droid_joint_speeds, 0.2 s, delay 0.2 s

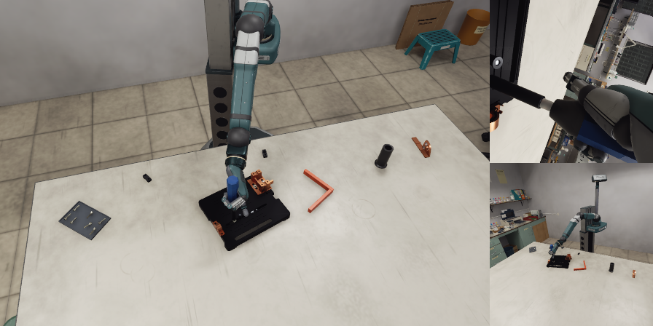R joints 93 67 65 -21 -73, -12 -823 142, -61 -65 -45, 73 -69 1, 0, tips 67 96 78, 21 34 82, 4 31 72. Torso joints 636. Base. Camera 97 -1393 1047, -4 64 -76, 100 7 0

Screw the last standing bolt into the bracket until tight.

[-0.01, 0.02, 0.01, -0.03, 0.00, 1.00, 0.000, 0.000, 0.000, 0.000, 0.000, 0.000, 0.000, 0.000, 0.000, 0.000, 0.000, 0.000, 0.00]
